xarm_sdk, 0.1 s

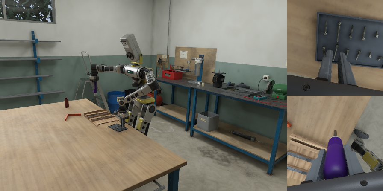R 387 -252 251, 0 -1 -100, -80 -60 0, 34. L 383 320 28, 0 0 -100, 9 -100 0, 12. Base. Camera 1187 1719 708, -57 -78 -25, -81 58 3
right.set_servo_cartesian([387.5, -251.6, 250.7, 179.9, -0.3, -52.8])
right.set_gripper_position(260)
left.set_servo_cartesian([383.1, 320.3, 28.4, -179.8, 0.2, 5.0])
left.set_gripper_position(93)
base.move(0.0, 0.0, 0.0)

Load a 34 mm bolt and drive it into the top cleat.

right.set_servo_cartesian([387.4, -251.5, 251.8, 179.9, -0.3, -52.8])
right.set_gripper_position(183)
left.set_servo_cartesian([385.1, 321.0, 23.0, -179.8, 0.2, 5.1])
base.move(0.1, 0.0, 0.0)
